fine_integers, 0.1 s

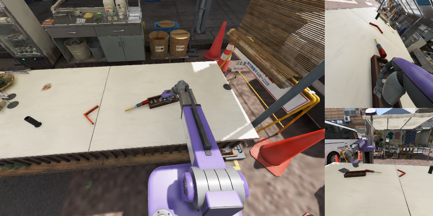R 683 78 829, 2 0 -100, 30 95 1, 0, tips 18 42 103, 20 53 102, 7 33 74, -8 30 67, -17 31 60. Base. Head -5 54. Camera 29 165 1653, 58 -5 -81, -9 -100 0
68335,7836,82883,4771,30841,74,0,1766,4168,10272,1973,5280,10248,671,3263,7426,-788,2962,6731,-1710,3101,6003,0,0,0,-877,9425

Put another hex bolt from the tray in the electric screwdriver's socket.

67915,13369,82889,7668,30085,317,14,1786,4452,10140,2022,5011,10062,667,3270,7447,-812,2966,6611,-1619,3118,6110,0,-8,0,-882,9417
